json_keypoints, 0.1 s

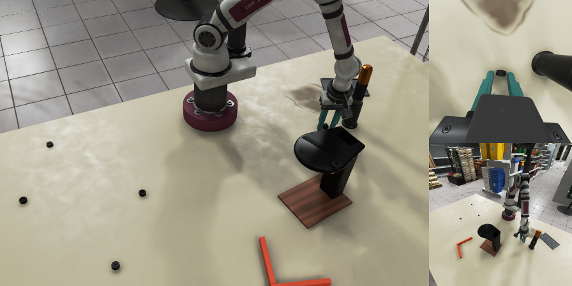R 212 290 14, -14 6 -99, 42 91 0, 26. Camera 937 -445 871, -65 32 -69, 42 91 2
{"arm": {"points": [228.2, 283.2, 132.7, 201.9, 269.3, 14.1, 221.6, 311.2, 13.9]}}

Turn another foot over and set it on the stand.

{"arm": {"points": [242.8, 276.1, 130.2, 202.6, 269.4, 15.0, 222.2, 311.3, 15.0]}}
